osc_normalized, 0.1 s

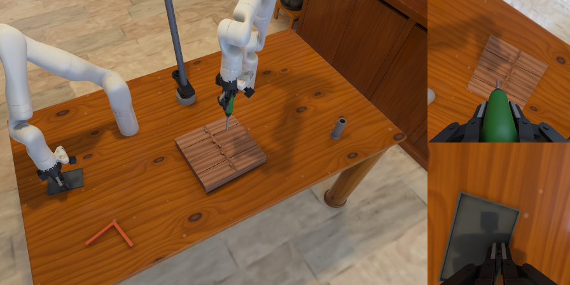R 244 -673 790, 14 2 -99, 98 14 14, 6. L 373 37 1073, 1 -2 -100, 50 -87 2, 37. Camera 1078 -391 1966, -51 27 -82, 45 89 1

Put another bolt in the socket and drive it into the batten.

[0.000, 0.000, 0.000, 0.000, 0.000, 0.000, 1.00, 0.000, 0.000, 0.000, 0.000, 0.000, 0.000, 1.00]
